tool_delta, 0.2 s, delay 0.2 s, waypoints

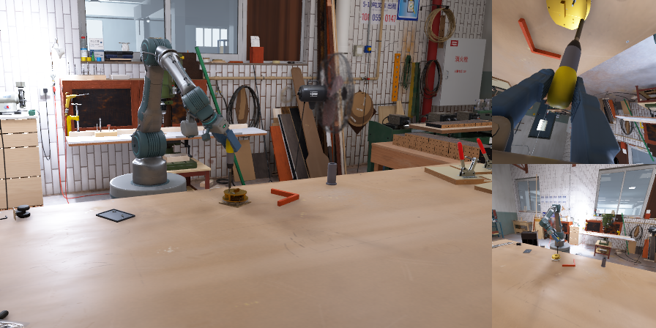R -59 325 1777, 46 75 47, -72 1 70, 34. Base. Camera 534, 0 22 98, 100 -1 0

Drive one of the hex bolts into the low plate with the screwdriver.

R500499500500501500466 B500501500
